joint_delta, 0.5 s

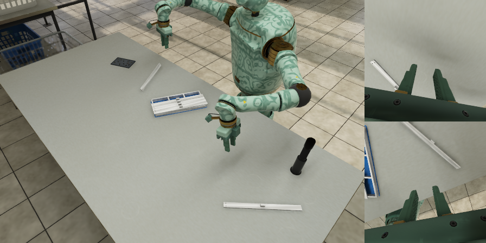R joints 121 46 -98 95 -116 115 -2, 541 -250 226, 0 0 -100, 22 -98 0, 30. L joints 101 74 -89 89 122 -121 -3, 481 523 127, -11 18 -98, -86 -51 0, 34. Torso joints 223. Base. Camera 899 1129 965, -23 -68 -70, -95 33 -1

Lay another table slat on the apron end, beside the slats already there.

L405568550398335674009500
